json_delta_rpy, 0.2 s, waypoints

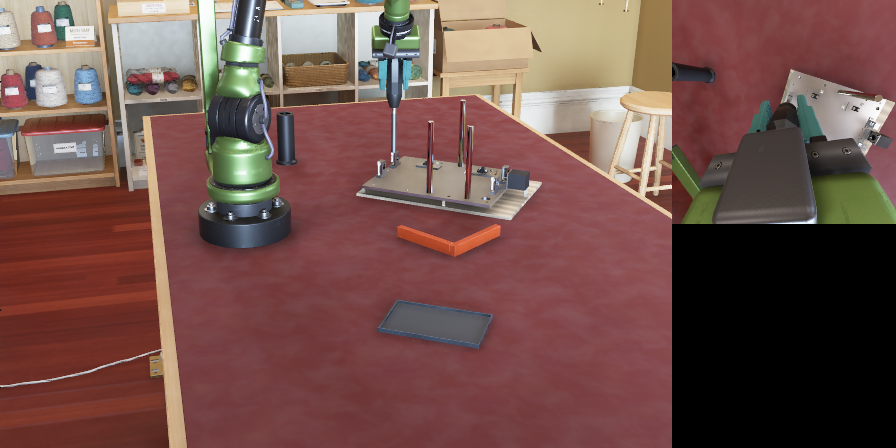R 351 238 207, 8 37 -92, 98 -22 0, 37. Camera -162 -1522 617, 20 91 -37, 98 -22 -1

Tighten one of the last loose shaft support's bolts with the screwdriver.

{"arm": {"position": {"x": -0.9, "y": -0.4, "z": -2.0}, "grip": 0.22}}
